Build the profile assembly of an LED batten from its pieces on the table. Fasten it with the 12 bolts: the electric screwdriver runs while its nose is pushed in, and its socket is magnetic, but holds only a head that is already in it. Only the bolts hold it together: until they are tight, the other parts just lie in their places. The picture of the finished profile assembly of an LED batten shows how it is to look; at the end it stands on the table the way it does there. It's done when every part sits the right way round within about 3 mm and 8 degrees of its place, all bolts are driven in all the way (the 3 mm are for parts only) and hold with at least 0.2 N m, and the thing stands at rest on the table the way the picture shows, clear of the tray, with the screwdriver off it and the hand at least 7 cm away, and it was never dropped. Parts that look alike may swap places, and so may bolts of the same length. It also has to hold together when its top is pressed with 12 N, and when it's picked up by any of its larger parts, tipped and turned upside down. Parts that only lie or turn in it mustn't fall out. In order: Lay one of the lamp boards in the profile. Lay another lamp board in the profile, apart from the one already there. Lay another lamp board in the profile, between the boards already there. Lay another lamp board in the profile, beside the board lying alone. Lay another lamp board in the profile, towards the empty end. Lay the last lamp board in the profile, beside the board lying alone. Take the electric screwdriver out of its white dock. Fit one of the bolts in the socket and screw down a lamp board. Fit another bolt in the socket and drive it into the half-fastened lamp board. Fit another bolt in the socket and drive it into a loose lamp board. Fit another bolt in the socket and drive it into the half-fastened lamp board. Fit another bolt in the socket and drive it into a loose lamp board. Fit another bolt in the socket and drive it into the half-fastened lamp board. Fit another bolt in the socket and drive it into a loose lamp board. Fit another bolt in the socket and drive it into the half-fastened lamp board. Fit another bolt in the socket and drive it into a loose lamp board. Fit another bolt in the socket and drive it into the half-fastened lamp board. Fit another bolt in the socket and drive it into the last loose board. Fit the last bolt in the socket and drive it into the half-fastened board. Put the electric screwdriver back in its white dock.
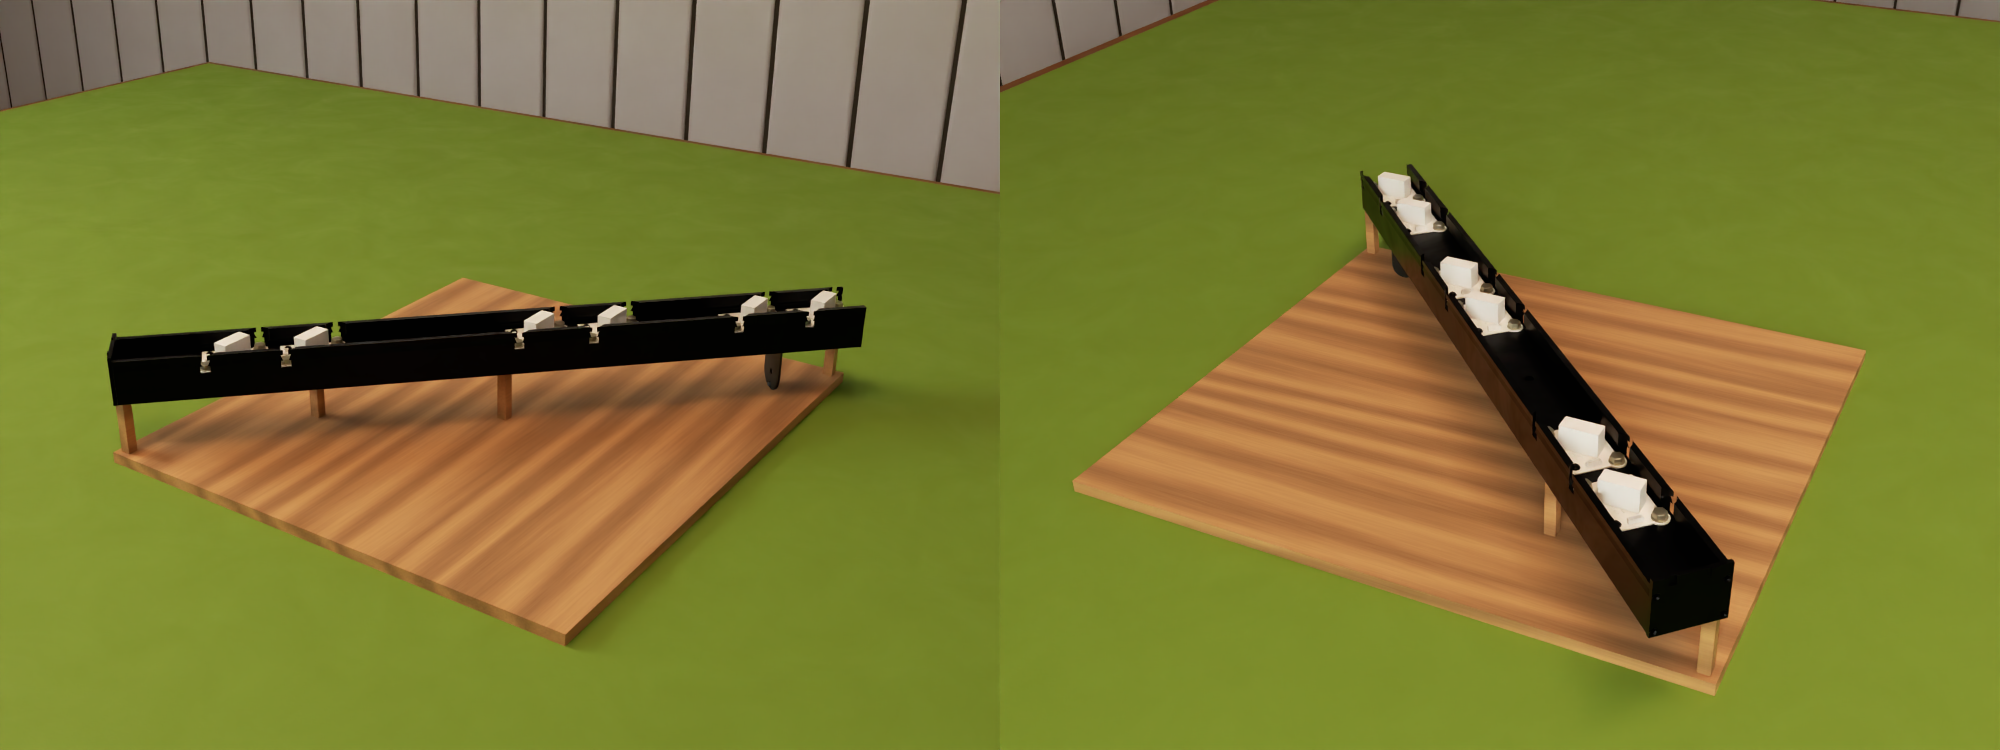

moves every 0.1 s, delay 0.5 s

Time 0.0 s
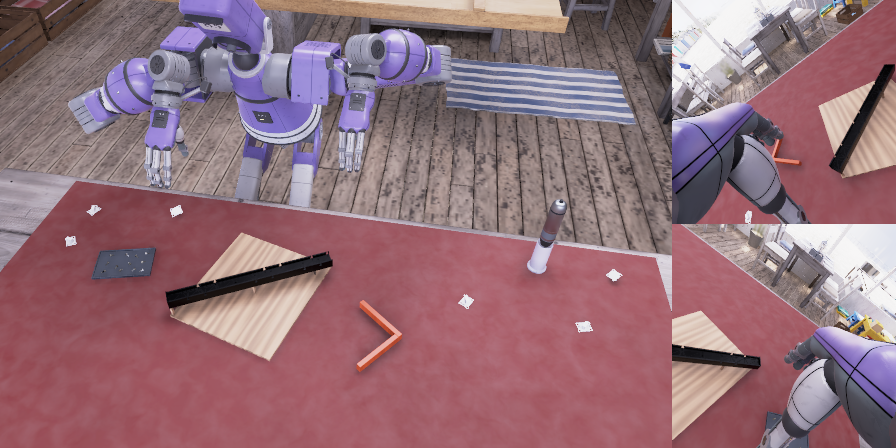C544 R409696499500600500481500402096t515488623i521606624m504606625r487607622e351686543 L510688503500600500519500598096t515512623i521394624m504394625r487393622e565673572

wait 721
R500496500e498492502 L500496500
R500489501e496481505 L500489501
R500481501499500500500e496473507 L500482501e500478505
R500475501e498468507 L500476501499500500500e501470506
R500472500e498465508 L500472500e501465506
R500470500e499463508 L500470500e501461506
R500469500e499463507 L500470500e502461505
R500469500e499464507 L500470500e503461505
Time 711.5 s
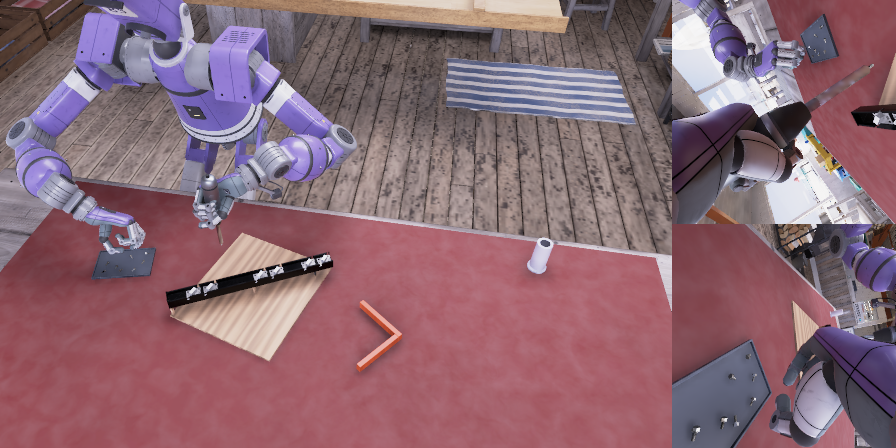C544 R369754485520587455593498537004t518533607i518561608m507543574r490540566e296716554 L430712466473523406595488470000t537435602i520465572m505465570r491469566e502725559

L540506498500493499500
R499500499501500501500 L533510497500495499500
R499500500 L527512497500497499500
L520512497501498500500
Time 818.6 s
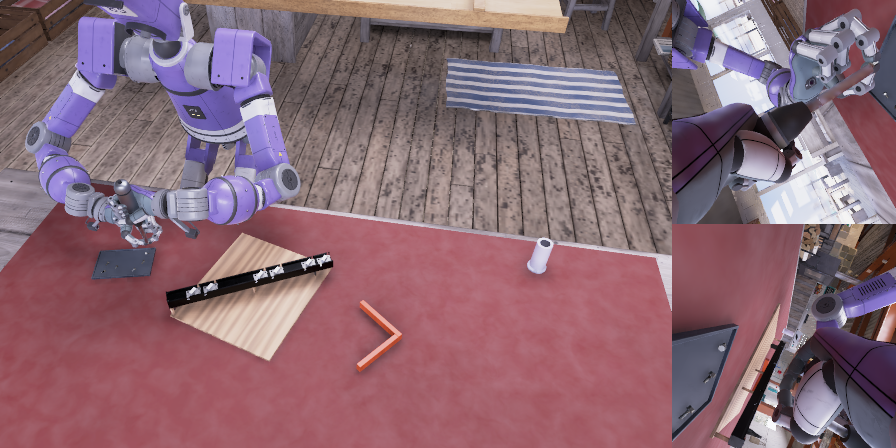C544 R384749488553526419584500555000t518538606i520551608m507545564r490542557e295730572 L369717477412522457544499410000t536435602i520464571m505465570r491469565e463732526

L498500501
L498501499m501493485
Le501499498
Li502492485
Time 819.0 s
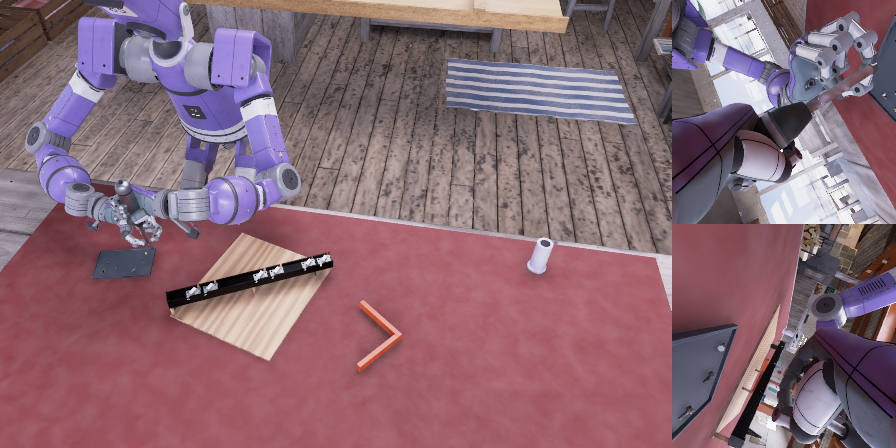C544 R384749488553525419584500555000t518539606i520552608m507545564r490542557e295730572 L370717477412522457544499410000t536435602i520464571m505465570r491469565e464732526

L501498500
hold
L500497500r499488488
Ri501496497 L500496499
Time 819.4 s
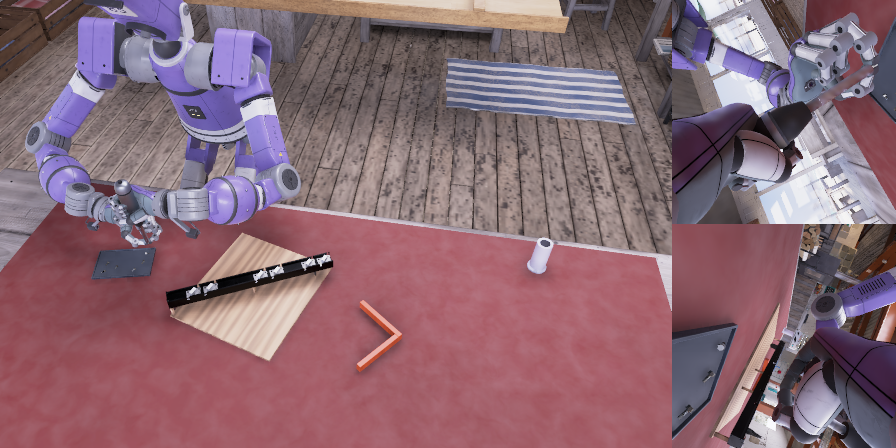C544 R384749488553525419584500555000t518539606i519551608m507545564r490542557e295730572 L369717477412522457544499410000t536435602i520464571m505465570r491469565e463732526

L500494499
R500501501 L501493499
L501492500
L500493500
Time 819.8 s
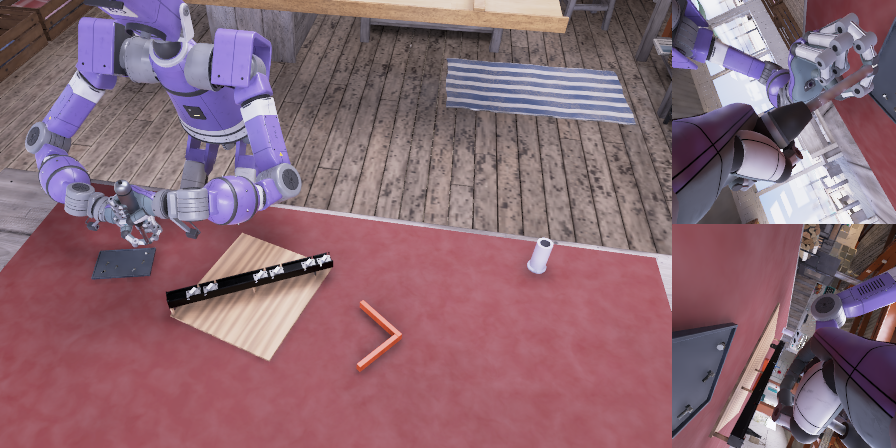C544 R384748488553525419584500555000t518539606i519551608m507545564r490542557e295730572 L369717477412522457544499410000t536435602i520464571m506465570r491469565e464732526

R500500500t500503499 L500495500m500493485
hold
L500499500r499488487
hold
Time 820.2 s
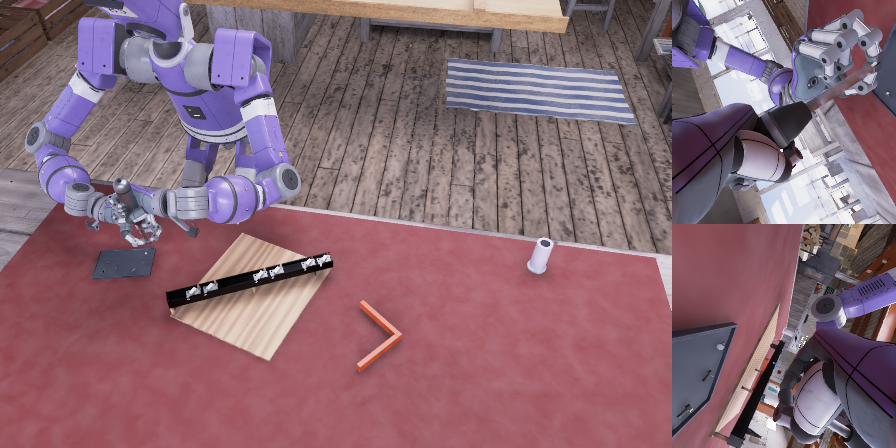C544 R384749488553525419584500555000t517540606i520550607m507545564r490542557e295730572 L369715477412522457544499410000t536435602i520464571m506465570r491469565e464731525

Rt501503499
hold
hold
hold
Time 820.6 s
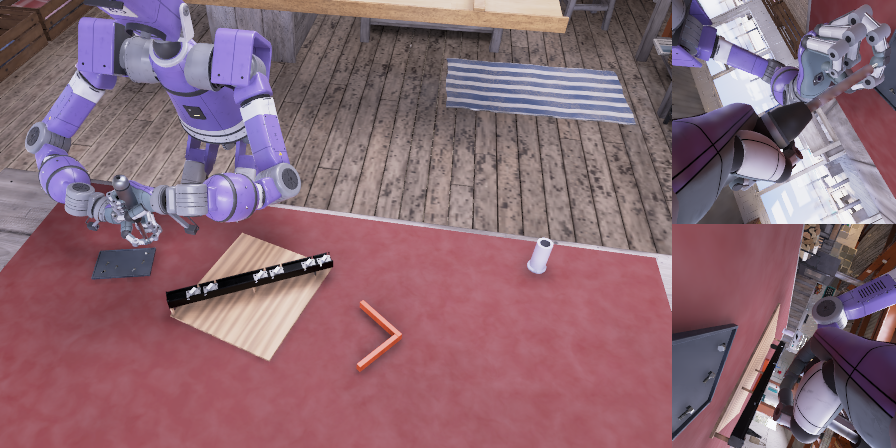C544 R384749488553525419584500555000t517540606i520550607m507545564r490542557e295730572 L369713477412522457544499410000t536435602i520464571m505465570r491469565e464731524

hold
hold
Li501492485
hold
hold
hold
Lt498494497
hold
hold
Li502492485
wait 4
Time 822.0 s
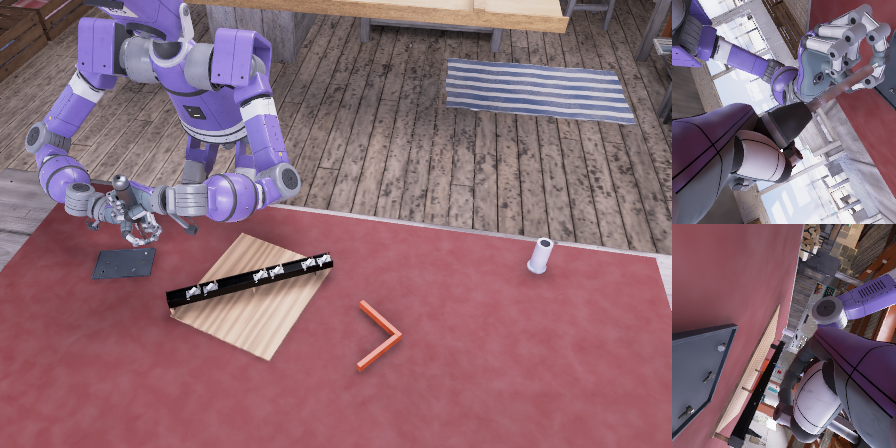C544 R384749488553525419584500555000t518540606i520550607m507545564r490542557e295730572 L369713477412522457544499410000t536435602i519464571m505465570r491469565e464731524

Lt497494496
hold
hold
Lt498494496
Lm501493485
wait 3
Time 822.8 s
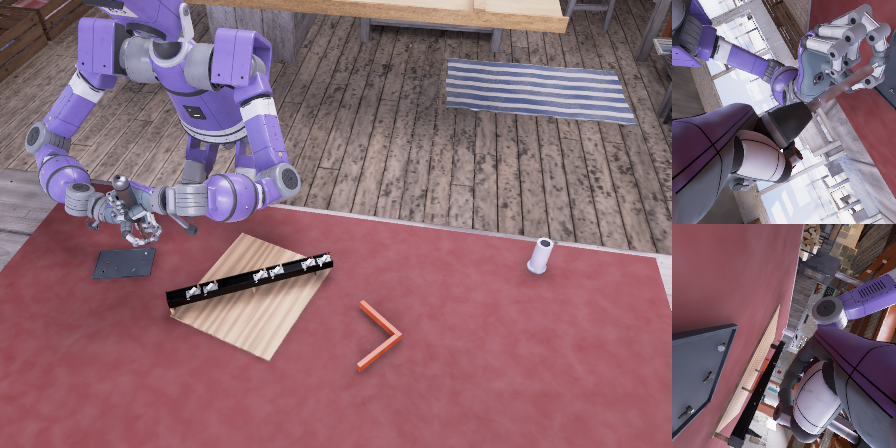C544 R384749488553525419584500555000t518540606i520550607m507545564r490542557e295730572 L369713477412522457544499410000t536435602i520464571m506465570r491469565e464731524

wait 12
Li503492486
hold
hold
hold
Lm500493485
hold
Li502492485
hold
hold
Lr498489487
hold
hold
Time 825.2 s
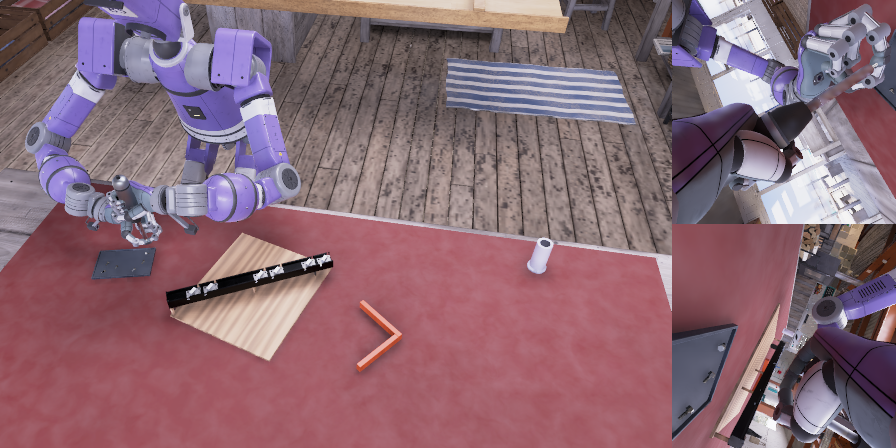C544 R384749488553525419584500555000t518540606i520550607m507545564r490542557e295730572 L369713477412522457544499410000t537435602i520464571m505465570r491469565e464731524

hold
hold
Li501492486
hold
Lt498493496
Lr499488487
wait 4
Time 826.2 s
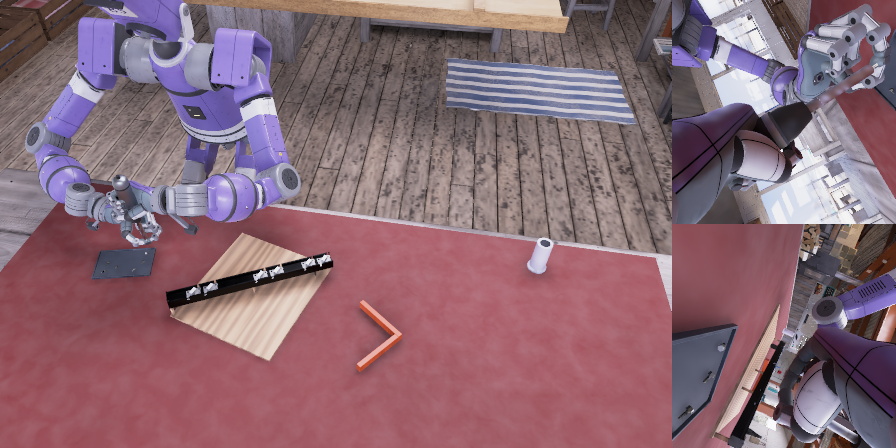C544 R384749488553525419584500555000t518540606i520550607m507545564r490542557e295730572 L369713477412522457544499410000t536435602i519464571m505465570r491469565e464731524

Lt497494496r499488487
Li502492485
hold
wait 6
Lr500488487
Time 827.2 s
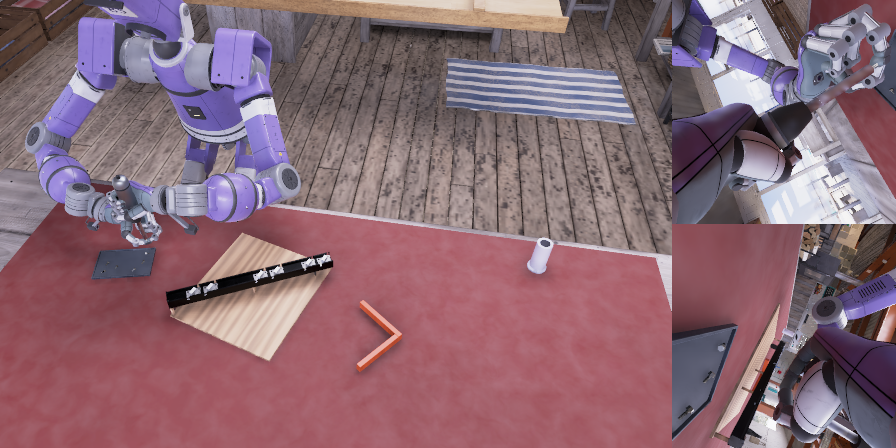C544 R384749488553525419584500555000t518540606i520550607m507545564r490542557e295730572 L369713477412522457544499410000t536434601i520464571m505465570r491469565e464731524

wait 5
Lr499488487
hold
Lm501493484
hold
hold
Lt498493497i503492486r498489487
hold
hold
hold
Lt498493495
hold
Li502492486
hold
hold
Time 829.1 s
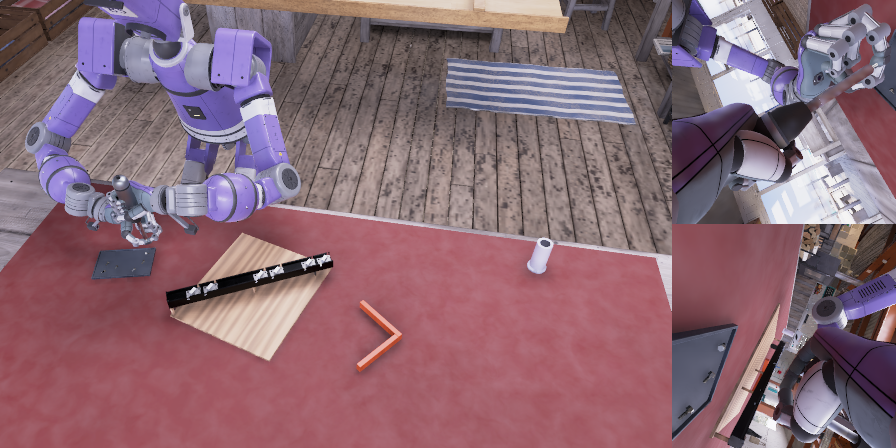C544 R384749488553525419584500555000t518540606i520550607m507545564r490542557e295730572 L369713477412522457544499410000t537435602i520464571m506465570r491469565e464731524

Lm500493485
hold
Lr499488487
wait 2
Lt497493496
hold
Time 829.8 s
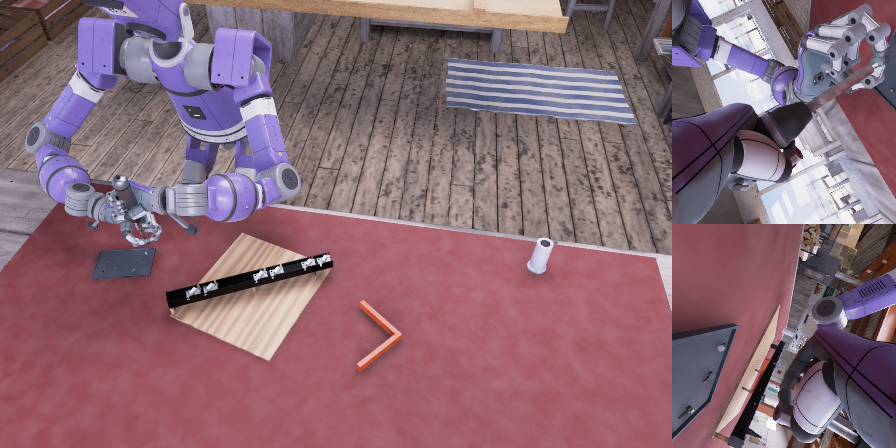C544 R384749488553525419584500555000t518540606i520550607m507545564r490542557e295730572 L369713477412522457544499410000t537435602i520464571m505465570r491469565e464731524

Li501492486
hold
hold
Lm501493485
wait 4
L500498500
Rt500501499i500500499m500500502r500500502 L501493499
R500500500501500501500t501500500i499503500m500499505r500499505 L504488498500499499500
R498500499505500504500t500493501i498510501m500499508r500500506 L518489496500495499500
R496500498509500507500t500487501i498515501m500500504r500499506 L533493493499490499500i502492485
R493500496514500512500t499483501i498518501m500500502r500499504 L544497491498486499500e537499520
R492501495519500515500t499483502i498518500m500500502 L546500490498485499500
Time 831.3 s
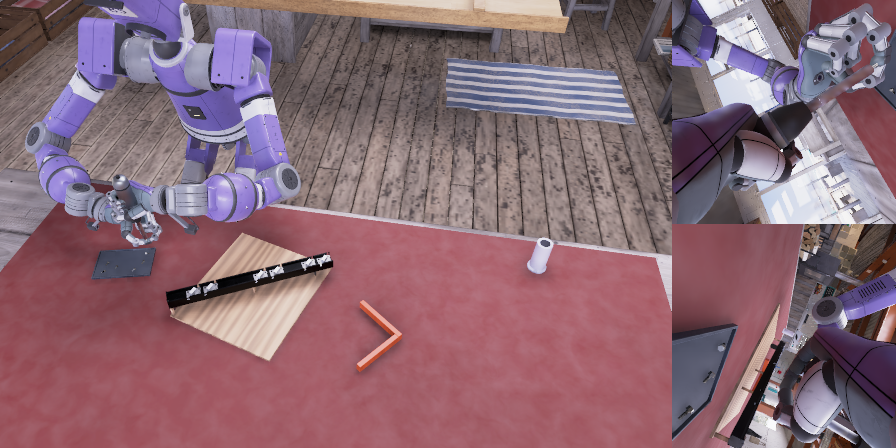C544 R384749488553525419584500555000t518540606i520550607m507545564r490542557e295730572 L369713477412522457544499410000t536435602i519464571m506465570r491469565e464730524

R491501494520500516500t497485506i498517507m500499503e498467468 L547502490498484499500
R491502494521501517500t497484512i498517515 L548503490499483499500m500493485
R491502494521502518500t499485514i499514515 L549503490499484498500
R492502494521502517500t503489511 L548502490498484498500r500488487e530492527
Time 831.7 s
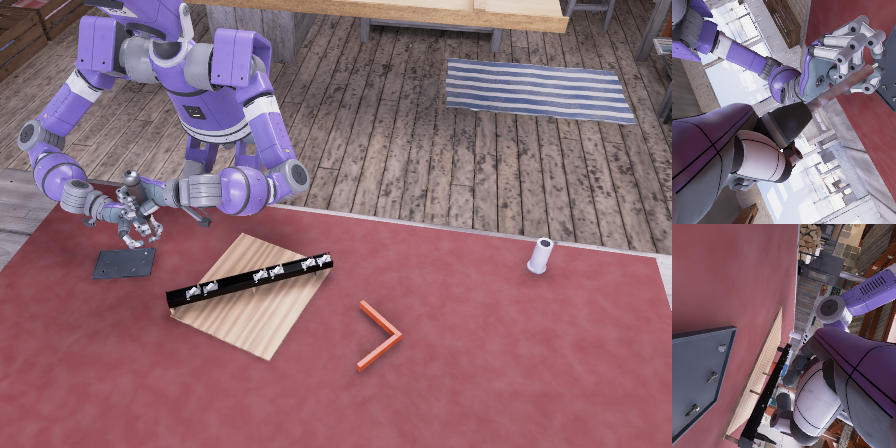C544 R382749487550538422584501555007t518531607i518563608m507544571r490541564e293726568 L380709474418521447553497415000t536435602i520464571m506465570r491469565e470729526

R492502493520502517500t501496505 L547502489498484498500
R492502492520502517500t501500502i500500501 L547502489499484498500
R493502492520502517500t500499500 L547503489499484498500
R493503493520503517500t499499500 L546503489499484498500r499488487
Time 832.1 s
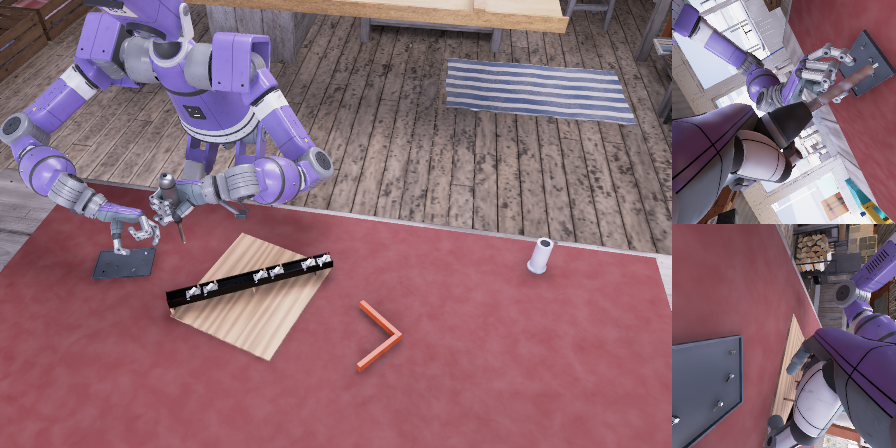C544 R378751485536570438583506555039t515511617i515587620m507543574r490540566e292713555 L402710469433520428572494431000t536435602i520464571m505465570r491469565e485729537

R493504493520504517500 L546503490499484497500
R494504493519503516500 L544503490499484497500
R495502494515502513500 L539505491500487498500
R497502496510502509500 L532507493500491499500e504499512
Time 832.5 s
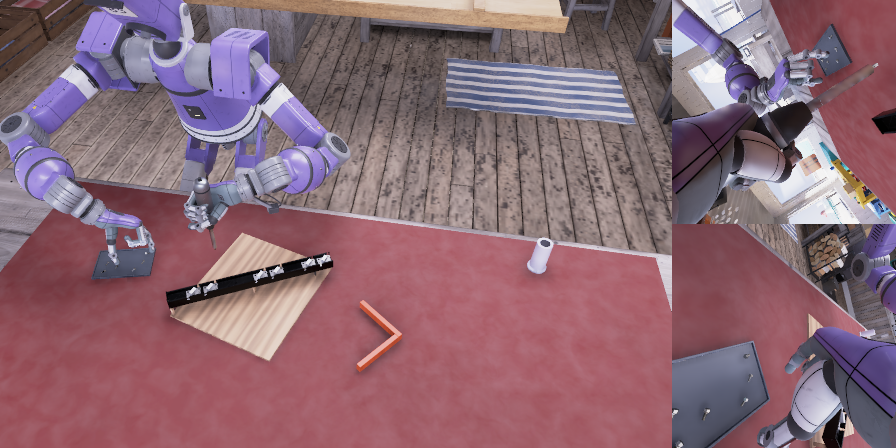C544 R373753483513592463583510555048t516504625i515592625m507543574r490540566e300704542 L424711463453519414587491451000t536435602i520464571m505465570r491469565e497726549

R498502498505502505500 L526509494500494499500t497494496r498488487
L520511495
L515510496
L511507498501499500500
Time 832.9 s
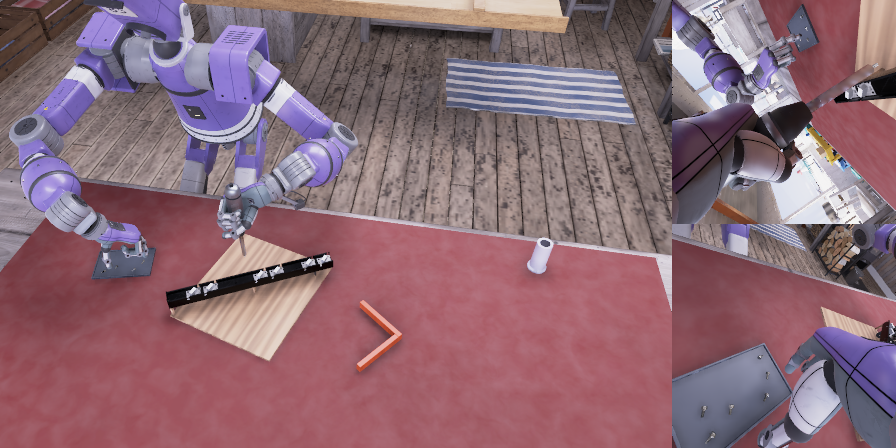C544 R369755481489599492582514555050t515502624i515591625m507543574r490540566e316698530 L444713458475518405595487472000t536435602i520464571m505465570r491469565e502724559

L506503499
hold
hold
hold
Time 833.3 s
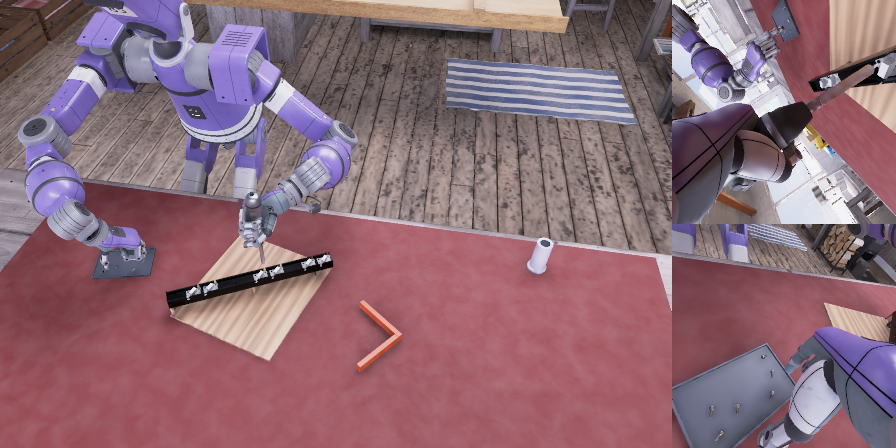C544 R368756481483599499583515554050t515502624i515591625m507543574r490540566e323697527 L455717455482517403597486479000t536434601i520464571m505465570r491469565e502726563

hold
hold
hold
Lm501493485
hold
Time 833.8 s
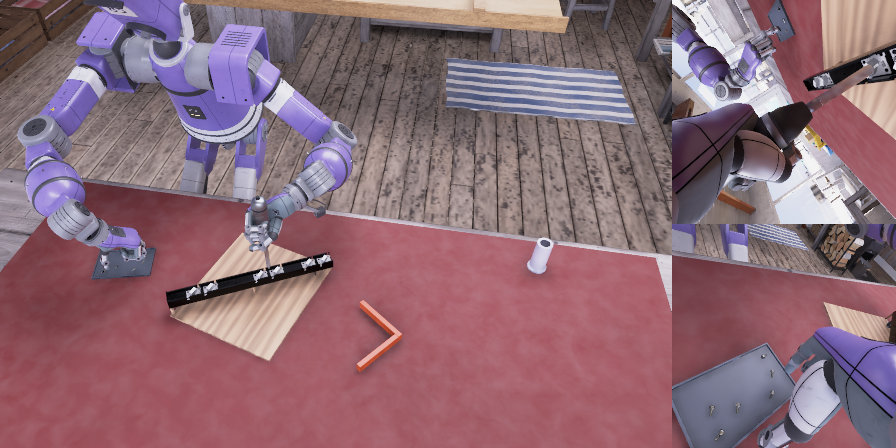C544 R368756480483598499583515554050t515502624i515591625m507543574r490540566e323697527 L457719455482518403597486480000t536434601i520464571m505465570r491469565e502726564

Lt498494497i503492486r499488487
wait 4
Li502492486
hold
hold
Lm500493486
hold
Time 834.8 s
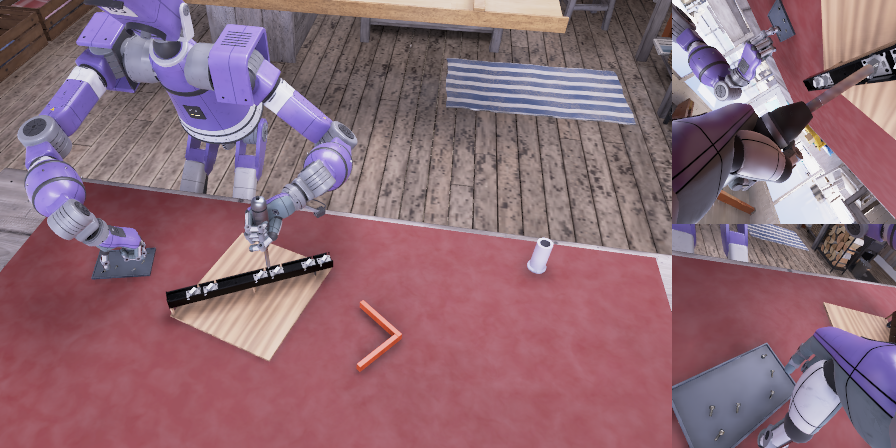C544 R368756480483599499583515554050t515502624i515591625m507543574r490540566e323697527 L457719455482518403597486480000t537435602i520464571m506465570r491469565e502726564

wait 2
L501500500
L502500499499500500500
L503500498498500499500
L503500498498500499500
L502499498498500499500
L502500498498500499500i501492486
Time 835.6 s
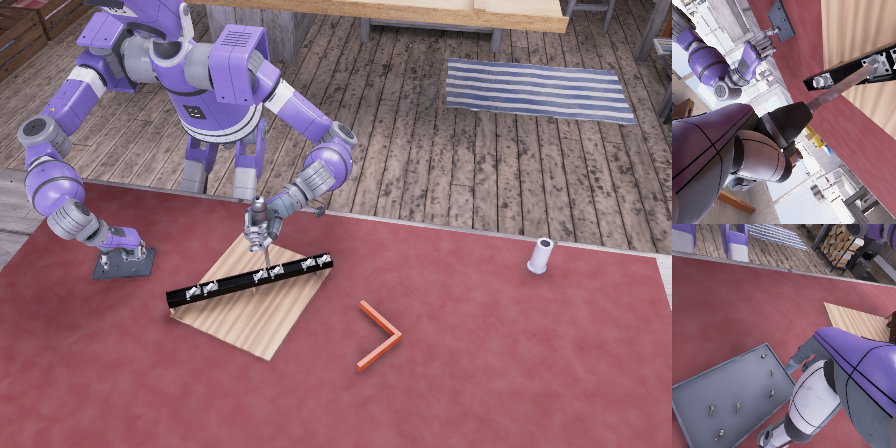C544 R368756480483599499583515554050t515502624i515591625m507543574r490540566e323697527 L457719455482518403597486480000t537435602i520464571m505465570r491469565e502726564

L501502500499500499500
L500503502499500499500
L500504502
L500504501
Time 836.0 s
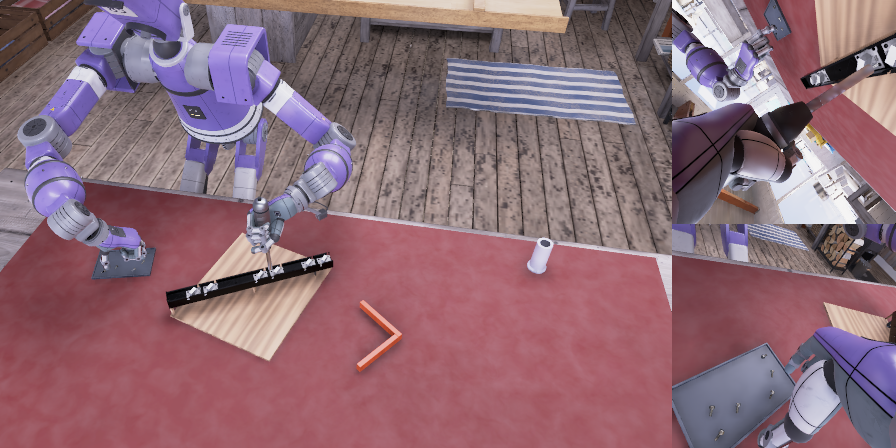C544 R368756480483599499583515554050t515502624i515591625m507543574r490540566e323697527 L459719454482514403597485480000t537435602i520464571m505465570r491469565e501728564

L500504500
L500503500
L500502500
L500501500
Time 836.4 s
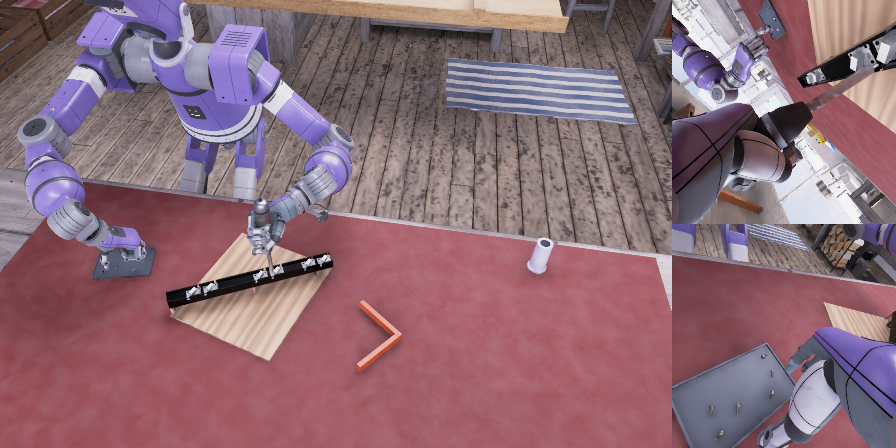C544 R368756480483599499583515554050t515502624i515591625m507543574r490540566e323697527 L459720454482511402597483481000t536435602i519464571m505465570r491469565e500729564

L500501499502500500500
L501502497503500501500
L501502496504500501500i502492485
L501501496504500501500m501493486
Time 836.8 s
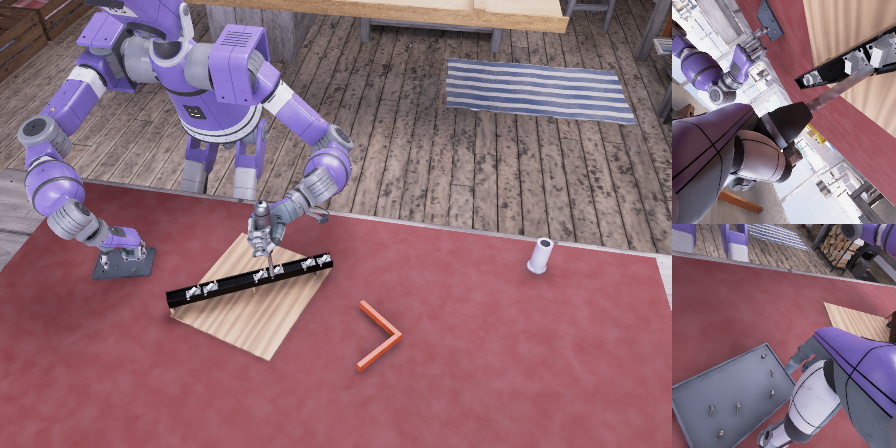C544 R368756480483599499583515554050t515502624i515591625m507543574r490540566e323697527 L459722454483511402597483481000t536435602i519464571m505465570r491469565e499730565

L502501496504500501500
L501502497504500501500
L501502497504500501500
L501501498
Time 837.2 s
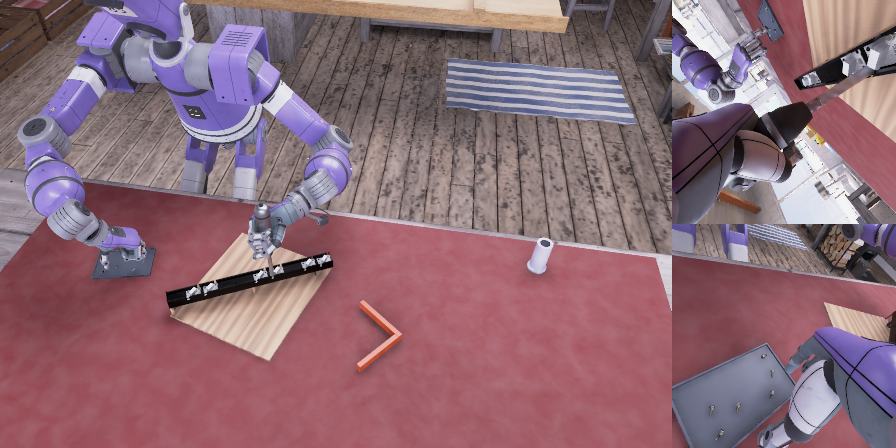C544 R368756480483599499583515554050t515502624i515591625m507543574r490540566e323697527 L459723453482513402597484480000t536435602i519464571m505465570r491469565e499730564

L500501500
L500502501
L500499500
hold
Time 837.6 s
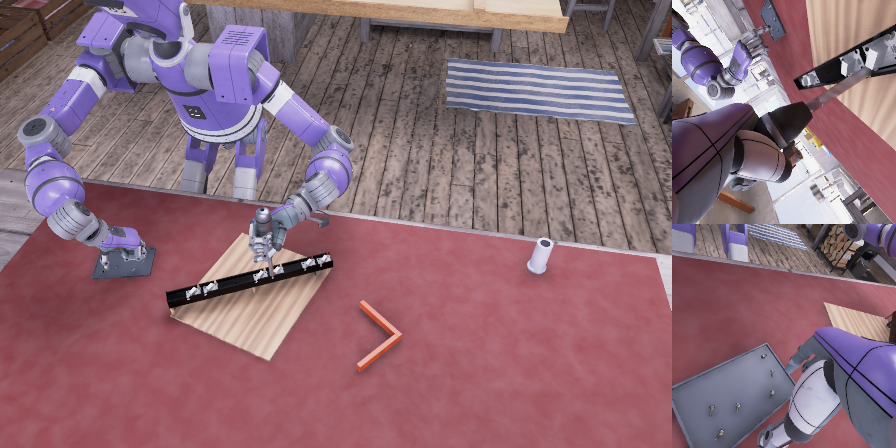C544 R368756480483599499583515554050t515502624i515591625m507543574r490540566e323697527 L460724451482518403597487480000t536435602i520464571m506465570r491469565e499729562

hold
L500499501
hold
hold
hold
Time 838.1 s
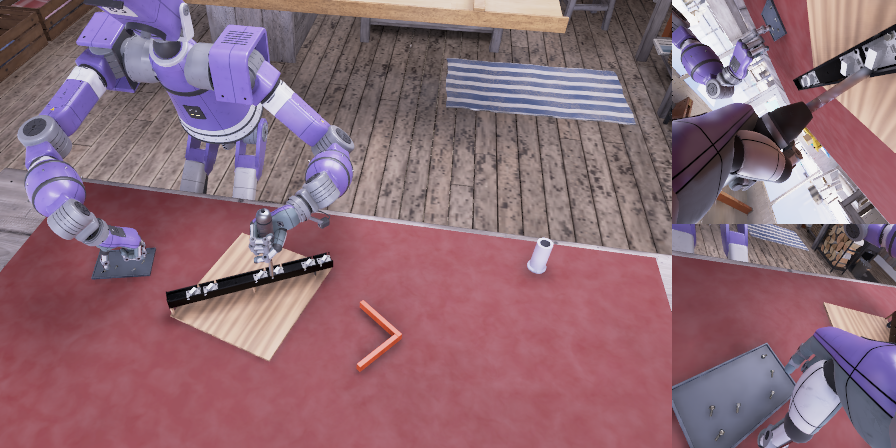C544 R368756480483599499583515554050t515502624i515591625m507543574r490540566e323697527 L460724451482519403597487479000t536435602i520464571m506465570r491469565e500728561

hold
hold
Lt498494496
Lm500493486
hold
hold
hold
hold
hold
Li503492486
hold
hold
hold
hold
hold
Li502492486
hold
hold
hold
hold
hold
hold
hold
Lt497494497
hold
Li501492485
hold
hold
hold
hold
hold
hold
hold
hold
hold
Li502492486m501493486
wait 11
Lt498494496
hold
hold
hold
hold
hold
hold
hold
Li503492485
Lm500493485
hold
hold
hold
hold
Li502492485r499488488
hold
hold
hold
hold
hold
hold
hold
hold
hold
R501500501500496500500t500504496i500494493 Lr499488487
R502501503500490499500t500509490i500489485 Li501492486
R503501505500483498500t500512483i501489483
R504501506501476497500t501510486i502490489
R505501506501473498500t501510492i502490496
R505502506501472498500t501510497i501490499
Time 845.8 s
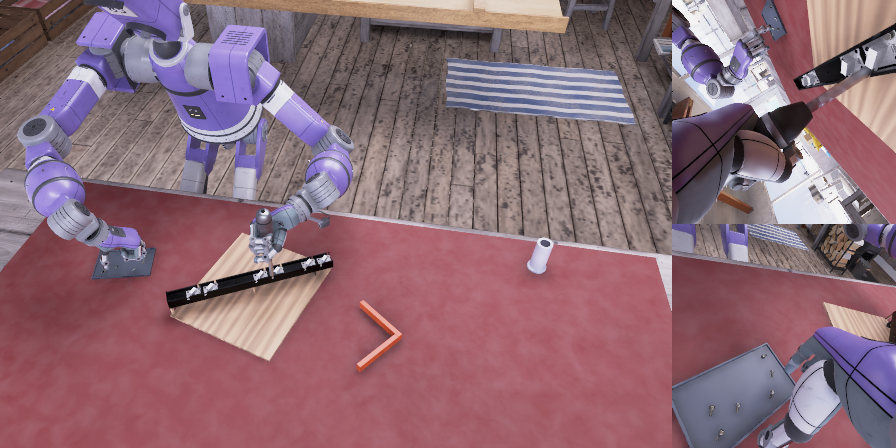C544 R368756480483599499583515554050t515502624i515591625m507543574r490540566e323697527 L460724451482519403597487480000t537435602i520464571m505465570r491469565e499728561

R504502506502472498500t501511499i501488500
R504502506502472498500i501495500
R505501506502472498500t501505500i501495500e516495496 Lm501493486
R504501506502472498500t500505500
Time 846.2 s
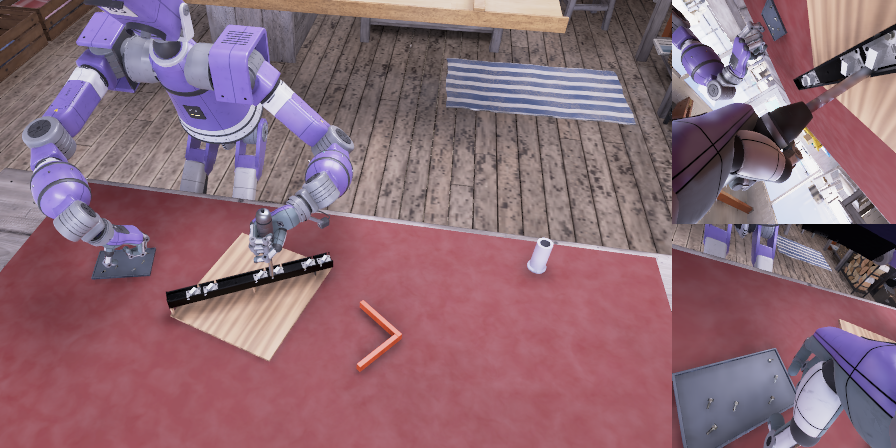C544 R370756482487599495567513573029t516516609i516577608m507543574r490540566e327697526 L460724451482519403597487480000t536435602i519464571m505465570r491469565e499728561

R504501506502473499500t499495500
R505502506503472499500t499498499i500495499m500500497r500500497 Li502492485
R505502506503472499500t500499499
R505501506503473500500m500500497r500500497
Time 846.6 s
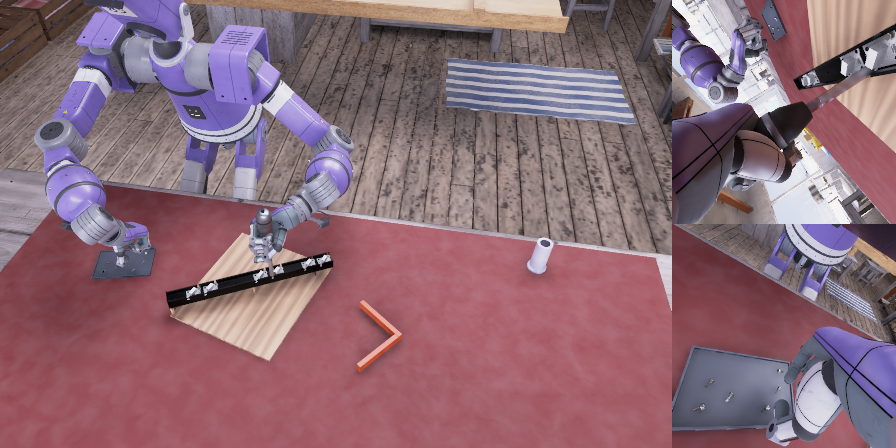C544 R372757485493600493530509595011t517528606i518564608m507543574r490540566e335697524 L460724451482519403597487480000t536435602i519464571m505465570r491469565e499728561

R504501505502477500500t500503499m500500497r500500497
R503501503502483500500t500502499m500500497r500500497 Lt497495497
R502501502501489500500t500502500m500500497r500500497e505496499
R501500501t500502501i499504501m500500503r500500505
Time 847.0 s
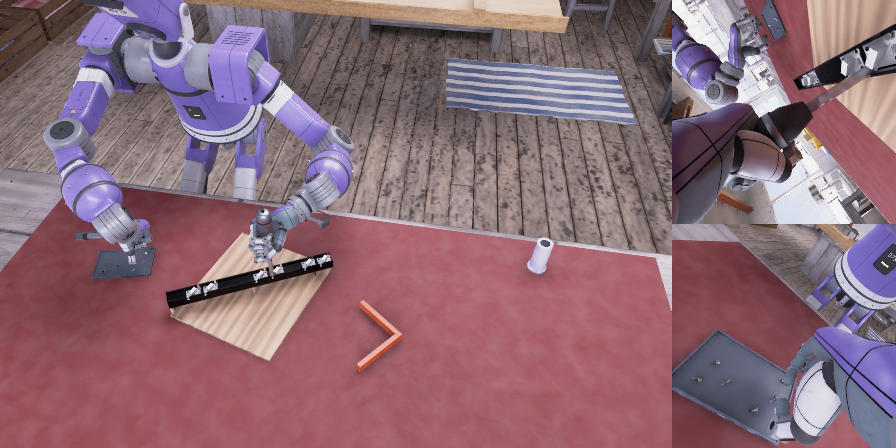C544 R374758487498600495488505599009t517527606i518561607m507543573r490540565e341696523 L460724451482519403597487480000t536435602i520464571m506465570r491469565e500728561

hold
hold
Rm499500502
Rm499500502 Lm500493486
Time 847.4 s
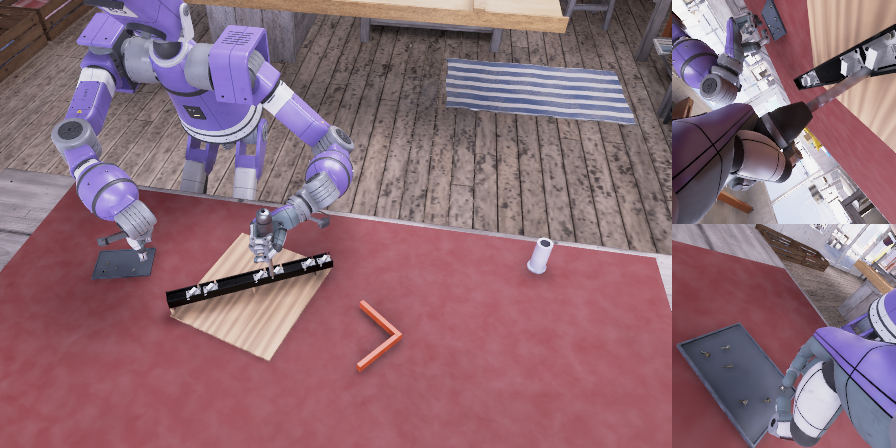C544 R376758490500600498454502589004t517531605i519558607m507543569r490541561e345696523 L460724451482519403597487480000t536435602i520464571m506465570r491469565e500729561

Rm500500502
Rm500501502 Lt498494497
hold
hold
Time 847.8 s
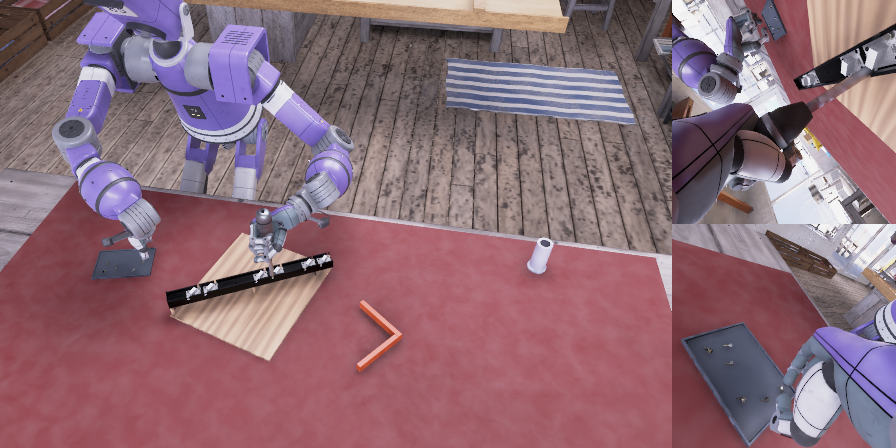C544 R377758490500600498451502587004t517533606i518562608m506543572r490541566e345695523 L460724451482519403597487480000t536435602i520464571m506465570r491469565e499728561

hold
hold
hold
R500500500
Li502492486
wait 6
Lt498493496
hold
hold
hold
hold
Lm501493485
hold
hold
L500502500
L500506499501501500500
L499508499
Lt497493495
L500503499
L500503500
hold
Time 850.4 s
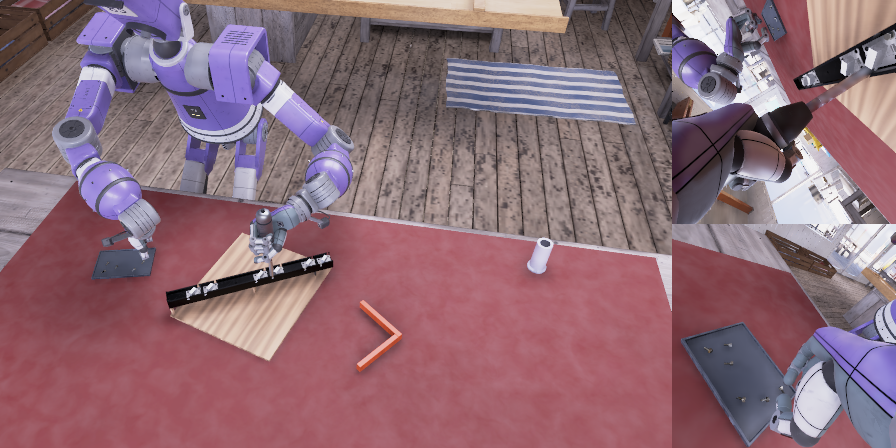C544 R377758490500600498451502587005t517533606i518562608m506544574r490541566e345695523 L460724451482519403597487480000t536435602i520464571m506465570r491469565e499728561

L499504500r498489487
hold
hold
Lt498494497m500493485
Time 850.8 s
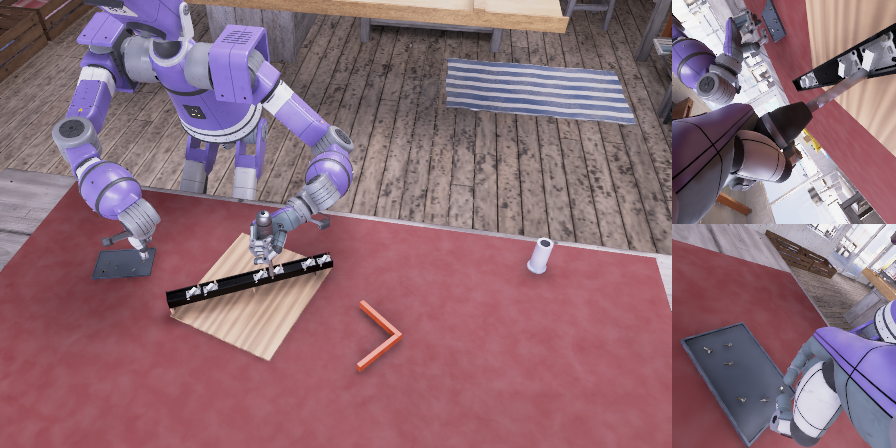C544 R377758490500600498451502587005t517533606i518562608m506544574r490541566e345695523 L460725451481520404597487479000t536434602i520464571m506465570r491469565e499728560

hold
hold
Lr499488487
L500503500499501500500
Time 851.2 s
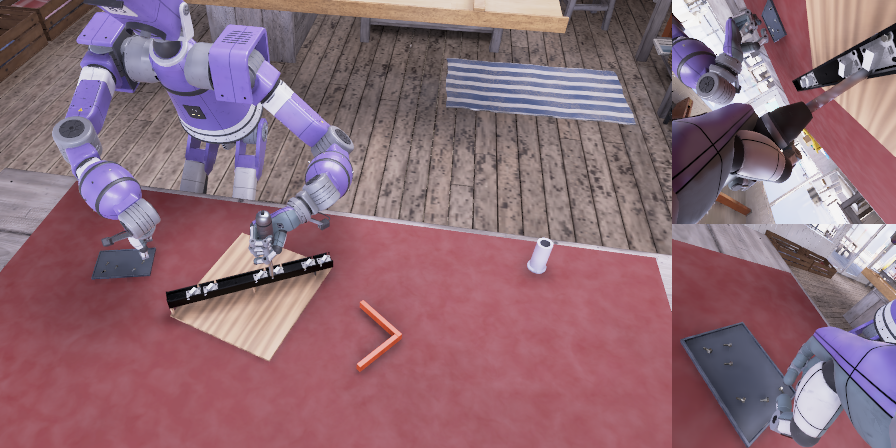C544 R377758490500600498451502587005t517533606i518562608m506544574r490541566e345695523 L460725451481520404597487479000t536434601i520464571m506465570r490469565e499728560

hold
hold
Lr499488487e483518498
hold
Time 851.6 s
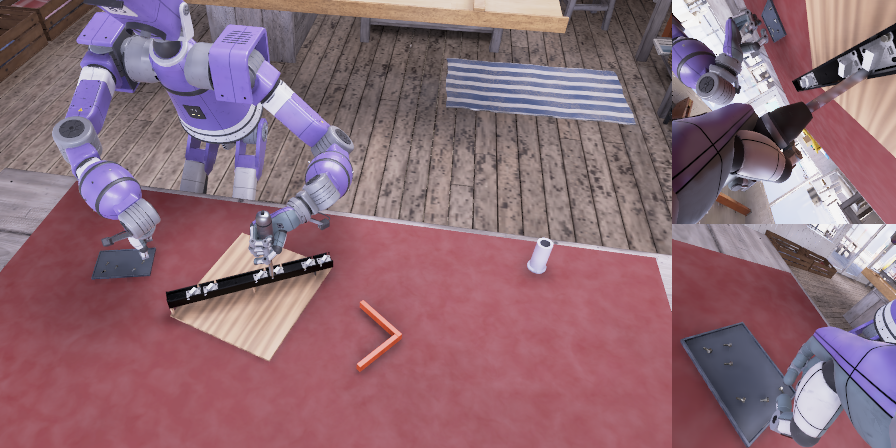C544 R377758490500600498451502587005t517533606i518562608m506544574r490541566e345695523 L460726451481520404597487479000t536435602i520464571m505465570r490469565e499728560

R500502499
R499504499 L500504500
R499505500 Lm501493486
R499505499
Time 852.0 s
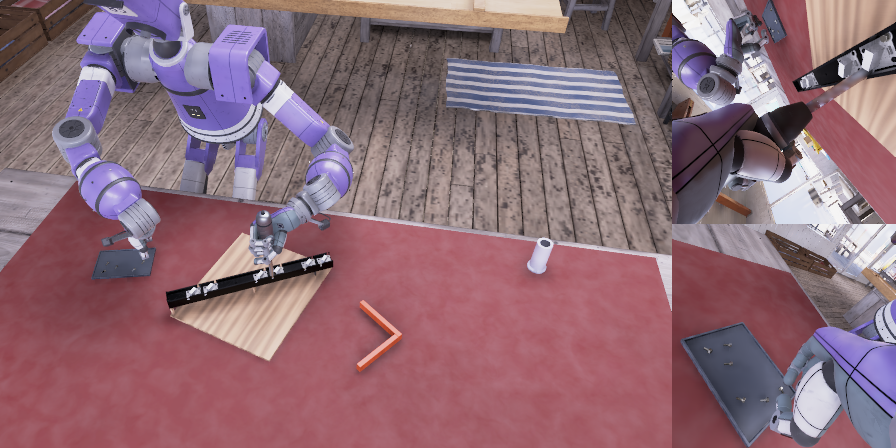C544 R377758490500600498451502587005t517533606i518562608m506544574r490541566e345695523 L460726451481520404597488478000t536435602i520464571m505465570r491469565e499728560

R498505499 Lr500488487
R498505499
R499505499500499500500
R499506499
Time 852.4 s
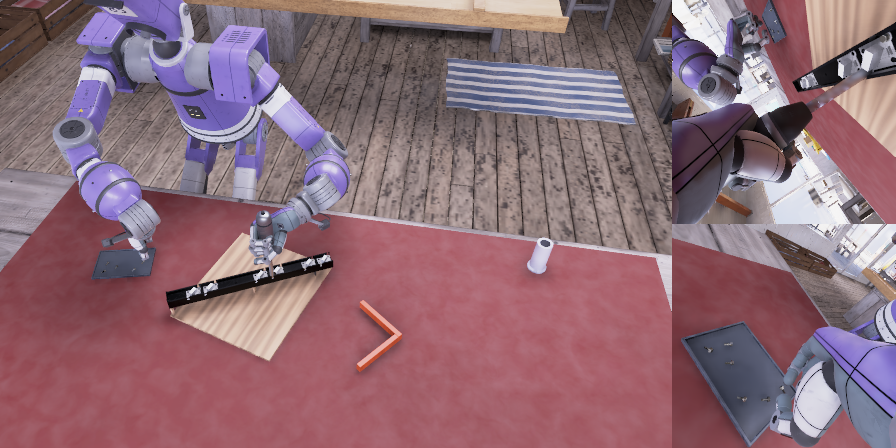C544 R376759490500600498451502587005t517533606i518562608m506544574r490541566e345695523 L460726451481520404597487478000t536435602i520464571m505465570r491469565e495732559

R499506499 L500504500
R499506499 Lr499488487
R499506499
R499505499
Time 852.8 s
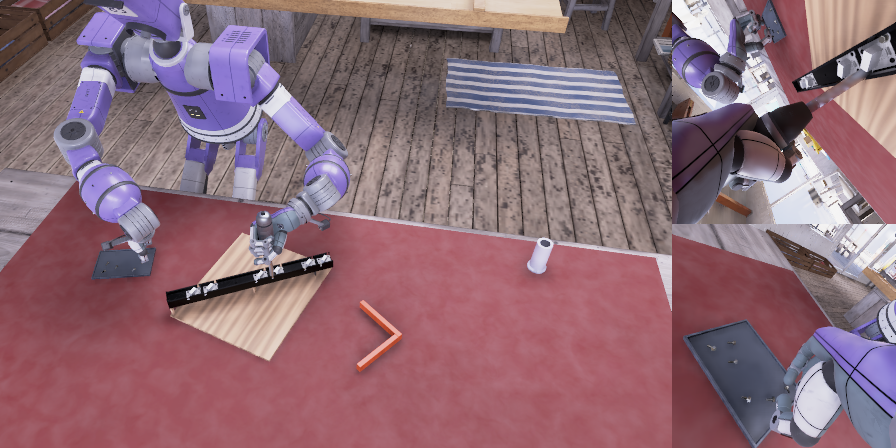C544 R376761489500600498451502587005t517533606i518562608m506544574r490541566e345696523 L460726451481520404597487478000t536435602i520464571m506465570r491469565e495732559

R500505500
R500506500
R500506500
R500505500
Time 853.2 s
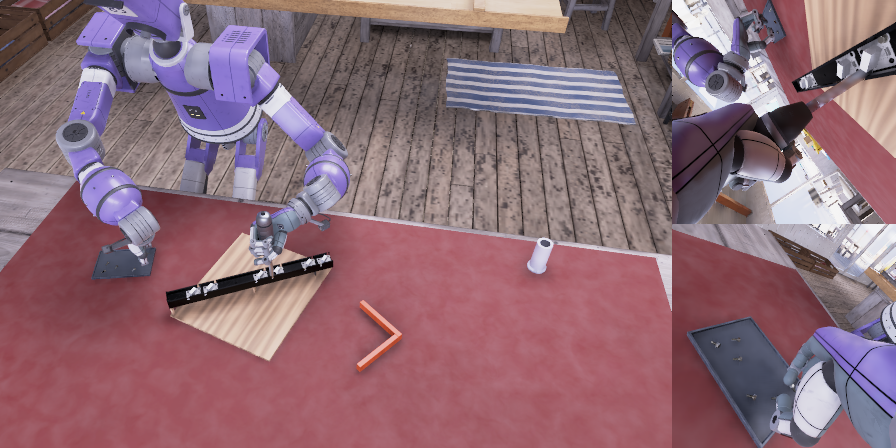C544 R375764489501600498451502587005t517533606i518562608m506544574r490541566e346698523 L460726451481520404597487478000t536435602i520464571m506465570r491469565e495732560

R500504500
R500503500 Lr498488488
R500502500
R500502500
